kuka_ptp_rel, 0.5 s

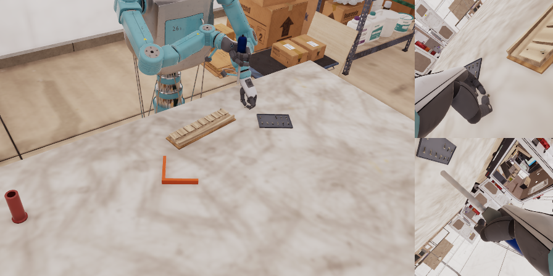R joints 75 14 -87 117 -18 -85 -7, 537 22 312, 93 -35 -4, 35 94 -2, 0, tips 37 64 103, 20 34 73, 6 33 72. L joints 22 28 -44 112 2 -78 50, 453 146 3, -1 1 -100, -100 -1 1, 0, tips 17 -36 106, 19 -57 108, 6 -43 70. Torso joints 291. Base. Camera 1548 -922 1060, -61 47 -64, 57 82 6

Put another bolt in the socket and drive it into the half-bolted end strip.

L: PTP_REL {A1 0.61, A2 2.25, A3 2.47, A4 6.44, A5 3.21, A6 -5.38, A7 -1.27}
L: SET_index({index_x 0.5, index_y -1.3, index_z -0.1})
L: SET_middle({middle_x 0.0, middle_y 0.1, middle_z 3.0})
